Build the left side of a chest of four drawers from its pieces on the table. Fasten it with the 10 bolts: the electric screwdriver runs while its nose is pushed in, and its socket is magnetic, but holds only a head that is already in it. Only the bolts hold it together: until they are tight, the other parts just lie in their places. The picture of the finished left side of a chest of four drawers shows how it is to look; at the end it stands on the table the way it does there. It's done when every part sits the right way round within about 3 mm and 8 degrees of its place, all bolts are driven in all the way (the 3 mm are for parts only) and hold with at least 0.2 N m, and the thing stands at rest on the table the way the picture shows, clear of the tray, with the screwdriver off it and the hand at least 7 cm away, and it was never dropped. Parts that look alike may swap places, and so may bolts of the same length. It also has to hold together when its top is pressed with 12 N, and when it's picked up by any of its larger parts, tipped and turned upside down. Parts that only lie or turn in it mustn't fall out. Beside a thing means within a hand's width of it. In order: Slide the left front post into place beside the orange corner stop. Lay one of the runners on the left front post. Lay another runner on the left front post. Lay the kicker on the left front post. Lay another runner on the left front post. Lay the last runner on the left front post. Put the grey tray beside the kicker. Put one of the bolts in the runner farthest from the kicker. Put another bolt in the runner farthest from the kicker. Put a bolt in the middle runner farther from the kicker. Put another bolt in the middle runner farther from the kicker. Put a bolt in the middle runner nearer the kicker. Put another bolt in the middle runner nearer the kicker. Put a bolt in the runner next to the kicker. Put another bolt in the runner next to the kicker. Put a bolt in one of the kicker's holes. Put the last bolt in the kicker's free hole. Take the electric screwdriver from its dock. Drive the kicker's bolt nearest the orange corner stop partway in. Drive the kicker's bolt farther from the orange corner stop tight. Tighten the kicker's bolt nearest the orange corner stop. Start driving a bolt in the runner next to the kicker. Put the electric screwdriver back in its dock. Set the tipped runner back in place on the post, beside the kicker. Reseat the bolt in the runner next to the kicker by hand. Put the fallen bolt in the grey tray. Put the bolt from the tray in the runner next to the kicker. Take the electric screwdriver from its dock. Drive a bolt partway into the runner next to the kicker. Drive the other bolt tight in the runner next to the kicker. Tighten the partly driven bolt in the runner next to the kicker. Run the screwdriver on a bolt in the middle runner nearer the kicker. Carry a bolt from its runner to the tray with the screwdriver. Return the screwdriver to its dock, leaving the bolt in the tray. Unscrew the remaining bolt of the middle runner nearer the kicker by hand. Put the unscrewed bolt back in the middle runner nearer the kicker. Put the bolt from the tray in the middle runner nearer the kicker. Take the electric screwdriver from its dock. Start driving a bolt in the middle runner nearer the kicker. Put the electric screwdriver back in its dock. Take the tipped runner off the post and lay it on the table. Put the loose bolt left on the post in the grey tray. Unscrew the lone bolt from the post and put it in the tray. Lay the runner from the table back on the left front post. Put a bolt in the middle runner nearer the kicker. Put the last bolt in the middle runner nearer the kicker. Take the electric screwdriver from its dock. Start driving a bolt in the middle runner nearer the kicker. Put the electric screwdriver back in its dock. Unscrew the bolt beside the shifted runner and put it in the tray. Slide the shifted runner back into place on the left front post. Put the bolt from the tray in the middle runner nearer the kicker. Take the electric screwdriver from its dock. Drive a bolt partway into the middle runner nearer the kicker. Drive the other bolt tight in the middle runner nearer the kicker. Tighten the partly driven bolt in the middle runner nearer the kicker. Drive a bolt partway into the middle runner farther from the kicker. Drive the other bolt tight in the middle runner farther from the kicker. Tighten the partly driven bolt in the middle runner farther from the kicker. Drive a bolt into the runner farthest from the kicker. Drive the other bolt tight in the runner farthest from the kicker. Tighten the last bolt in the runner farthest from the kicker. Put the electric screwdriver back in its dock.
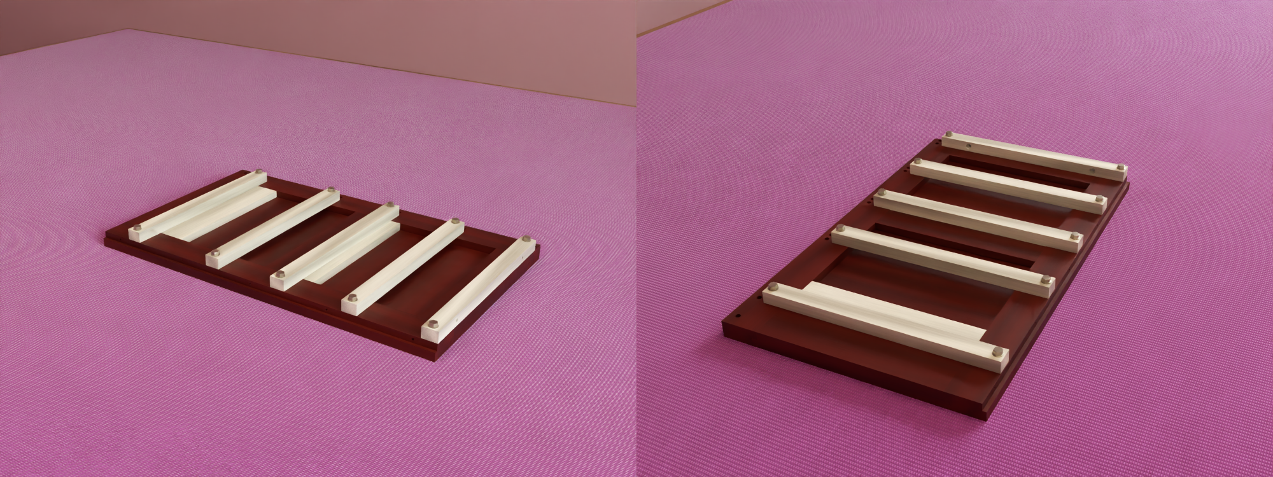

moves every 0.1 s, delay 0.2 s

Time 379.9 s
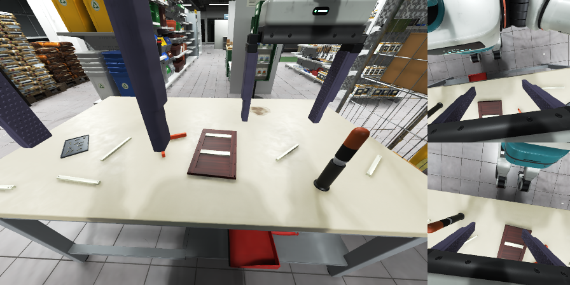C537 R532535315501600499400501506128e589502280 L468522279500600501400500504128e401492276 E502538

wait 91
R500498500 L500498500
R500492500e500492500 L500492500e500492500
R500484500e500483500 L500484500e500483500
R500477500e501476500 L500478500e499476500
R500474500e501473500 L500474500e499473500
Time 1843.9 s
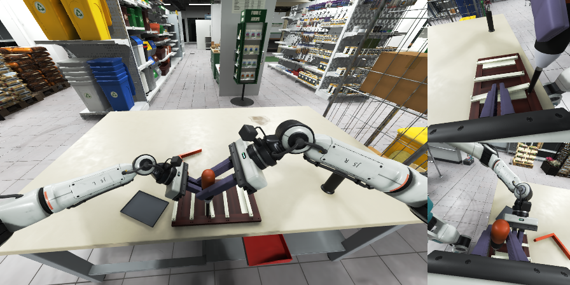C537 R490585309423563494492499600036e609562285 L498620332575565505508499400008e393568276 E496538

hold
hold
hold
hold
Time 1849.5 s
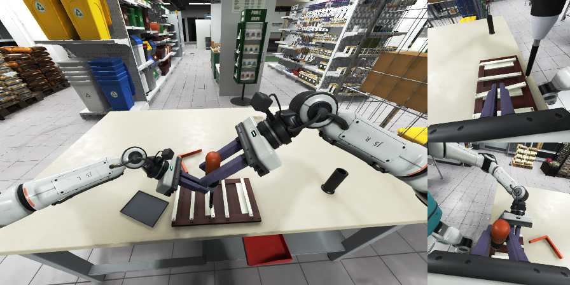C537 R494570309423563494492500600036e610555287 L493612331575566505508499400008e389563274 E496538

hold
hold
hold
hold
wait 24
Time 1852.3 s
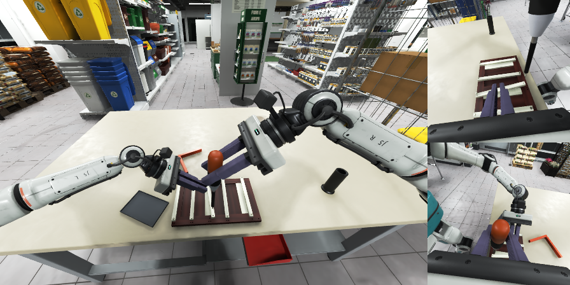C537 R495570309423563494492500600036e610555286 L492611331575566505508499400008e389563273 E496538

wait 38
R499499500 L499500500500500500508
R492500502 L493501499500501500500
R482501504 L483503498500502499500
R470503506500501500500 L471505497500504499500
R462504508 L461507495499505498500
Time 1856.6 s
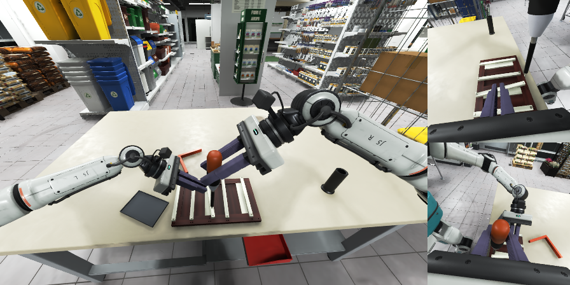C537 R493570310423563494492500600036e609555287 L491612331575566505507499400008e388563273 E496538

R459503508500501500500 L456508494499506498500
R459503508 L454509494500506498500
R459503508500501500500 L454508494500506498500
R458503508 L453509494499507498500
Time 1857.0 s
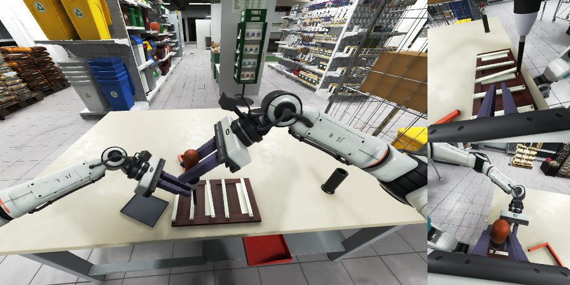C537 R478572313423563494493500600036e596556296 L475614329577564499500498400016e383564266 E496538

R458503507500502500500 L453509494499507498500
R458504508 L454509494499506497500
R458503508 L456508494500506498500
R459503508 L460507495500506498500
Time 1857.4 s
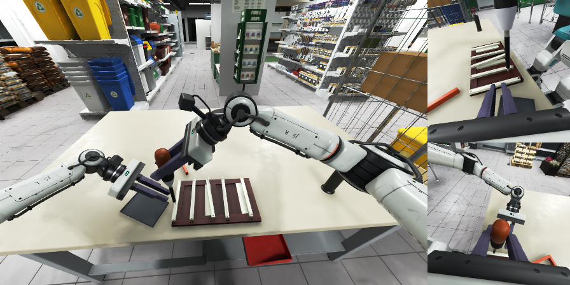C537 R460574316423564495494501600036e580555302 L455618326579561491491498400016e379565261 E496538

R461503508500501500500 L470505496500504499500
R464503508 L480504497500503499500
R475505506501501500500 L489503498e501497503
R488508504
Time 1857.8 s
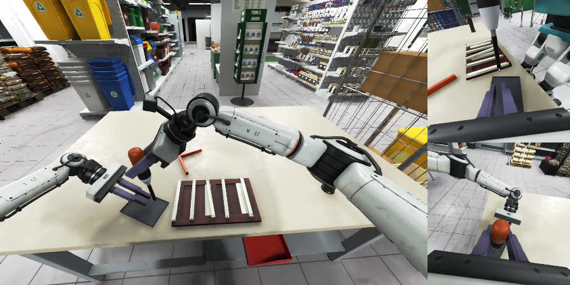C537 R442576319423564495495501600036e562554305 L438621324580558486483499401016e379566261 E496538

R497507502
R500504500
R501502499
hold
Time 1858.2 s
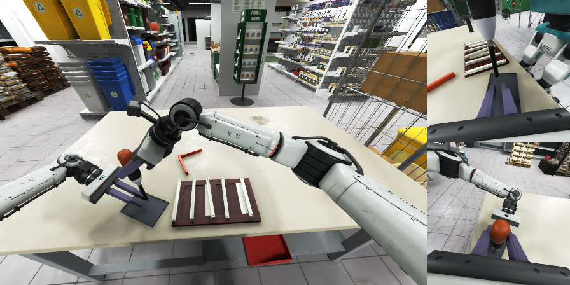C537 R434579321423564496496501600036e556554305 L435622324580558484482499402016e380565261 E496538

R501500500
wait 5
R500499500
hold
hold
hold
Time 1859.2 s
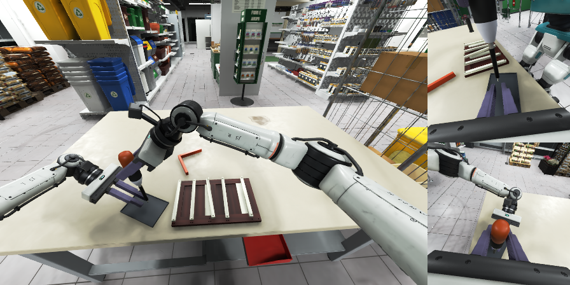C537 R435580321423564496496501600036e556555305 L435622324580558484482499402016e380565261 E496538

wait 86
L502500500
L506500499
L508500499
L508500500
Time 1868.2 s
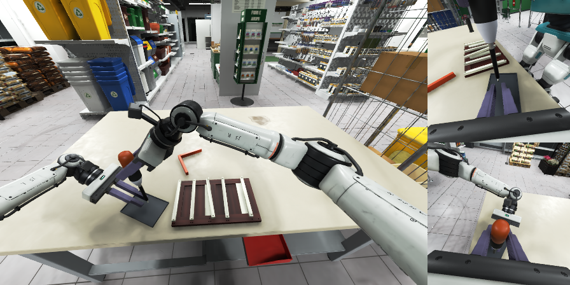C537 R435580321423564496496501600036e556555305 L436622324580558484482499402016e380565261 E496538

L506500500
L503500500
hold
L500500500500500500484
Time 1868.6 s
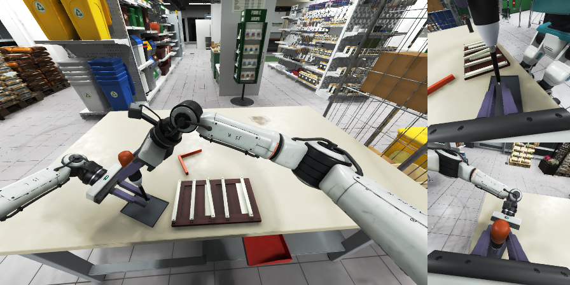C537 R435580321423564496496501600036e556555305 L439622324580558484482499402016e380565261 E496538

hold
hold
hold
hold
hold
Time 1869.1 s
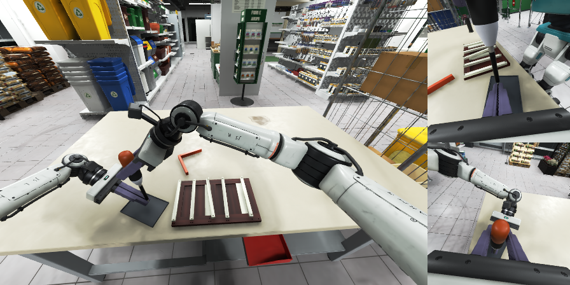C537 R435580321423564497496500600036e556555305 L439622324580558484481499402001e380565261 E496538

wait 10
R500498499
R500497499
R500496499
R500496499
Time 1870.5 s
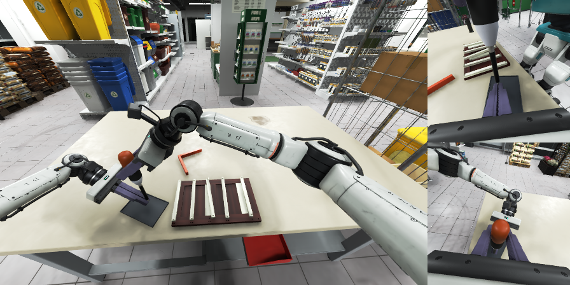C537 R435580321424564497496500600036e556555305 L439622324580558484481499402001e380565261 E496538

R500495499
R500494499
R500493499 L500501500
R501495501
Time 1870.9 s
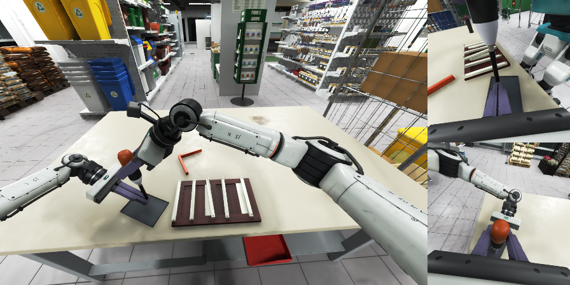C537 R434579321423564497496500600036e556554305 L439622324580558484482499402001e380565261 E496538

R500494500
R500492500
R500489500
R501487500
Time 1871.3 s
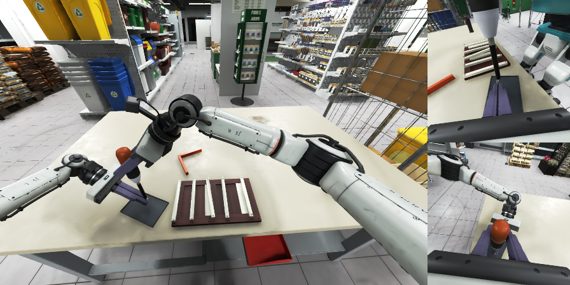C537 R434576321423564496496501600036e555553305 L439622324580558484482499402001e380565261 E496538

R501486499
R500486499
R500488500
R501492501
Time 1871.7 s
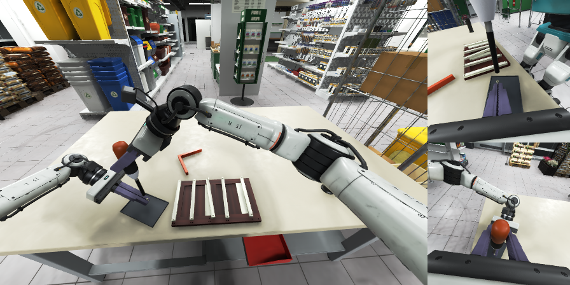C537 R435571321423564496496501600036e555550306 L439622324580558484482499402001e380565261 E496538

hold
hold
R500499500
hold
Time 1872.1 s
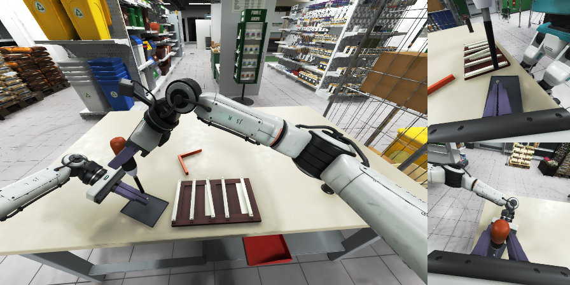C537 R435568321423564496496501600036e555548306 L439622324580558484482499402001e380565261 E496538

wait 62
R502499500 L500499500
R510498501500501500500 L500491500500500501500
R521497502500502500500 L500483499500500502500
R535496504500503500500 L500483499501500506500
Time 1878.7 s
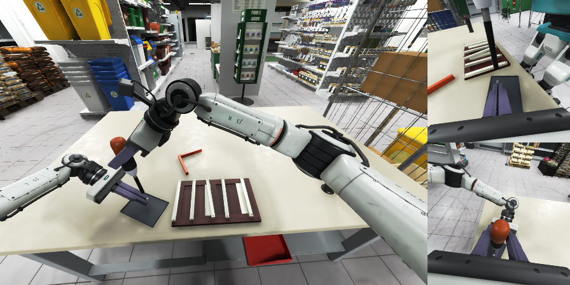C537 R435568321423564496496501600036e555548306 L439622324580558484482499402002e380565261 E496538

R544496506500504500500 L499488499501500511500
R549495507499504500500 L498496500501499515500
R551495506499504500500 L498503499502500517500
R552495506500504500500 L497506499502500518500
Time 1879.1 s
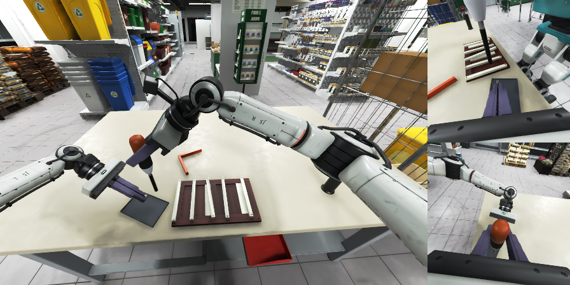C537 R448567323423564501501500600036e568550306 L439616324574566485482498402002e377560260 E496538

R552495506500504500500 L497507499502499519500
R551494506500504500500 L497506500503499519500
R551495506500504500500 L496505500503500519500
R551495506500504499500 L496505499502500519500
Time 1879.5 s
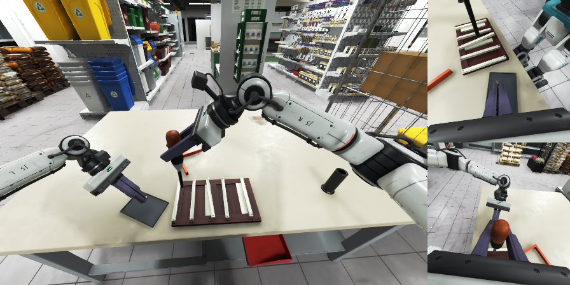C537 R471565325423564505507500600036e588551301 L438618323554583488484496401002e376556260 E496538

R551495506499504499500 L496505499502499519500
R551495506499504500500 L496504500503499519500
R552496507500504500500 L496504500503500519500
R552496507500504500500 L496503499503500519500
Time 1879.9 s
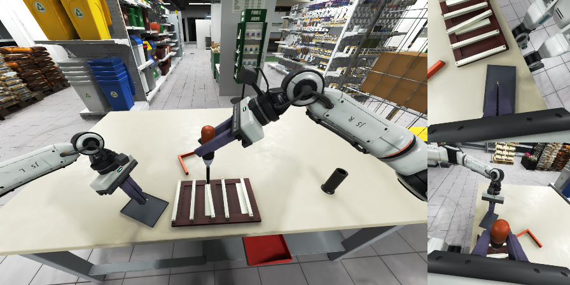C537 R493563328424564510514501599036e605551291 L437620323528596492486495401002e377552264 E496538

R551496507500504500500 L496503499503499519500
R551495506500504499500e527492470 L495503499503499519500
R552495506500504500500 L496502500503499519500e517495519
R552494507500504500500 L496501500504499519500
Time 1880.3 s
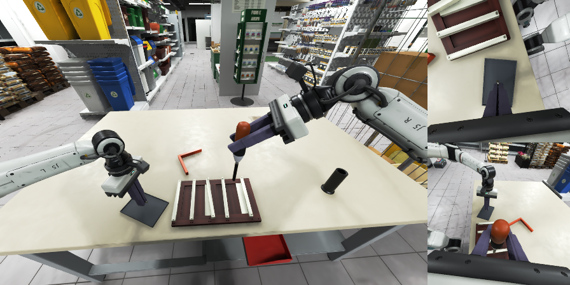C537 R515562331424564515520501598036e619551279 L436622322499600496488496401002e382551270 E496538

R552495507500504500500 L496501500504500519500
R551495507500504499500 L496502499503500519500
R551495508500504499500 L496501499503499518500
R551496507500505500500 L497501499503499515500
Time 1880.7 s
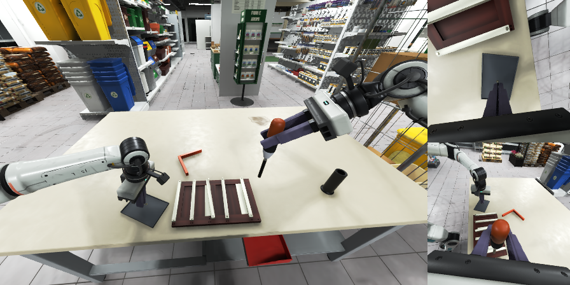C537 R538561334425563520526501597036e629547265 L434625322471596502490499401002e390551279 E496538

R551496506500505500500 L498502500502500512500e517497513
R551495506500504500500 L499505500501500507500e512494510
R551495506500504500500 L499508500
R551494507500504499500 L500507499
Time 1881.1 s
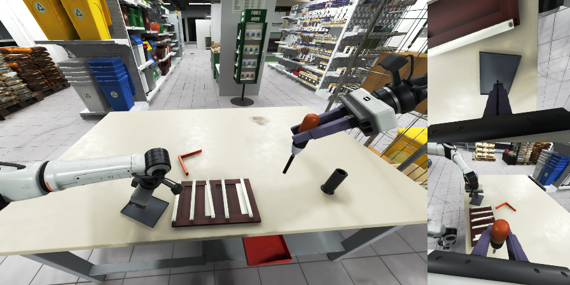C537 R560559336427564525533501594036e633544255 L433626322450586505491501400002e399551286 E496538

R551495506500505499500 L500504499
R550495506500505500500 L500503500
R550495506500504500500e500496501
R551495507500504499500 L500501499
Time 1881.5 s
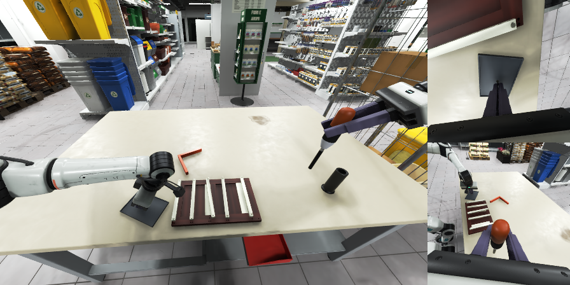C537 R583555339429564529538501592036e635542251 L433627322448585505491501400002e400549287 E496538

R550497507499505499500
R543501505500504500500 L500501500
R532505504500503500500
R518510503
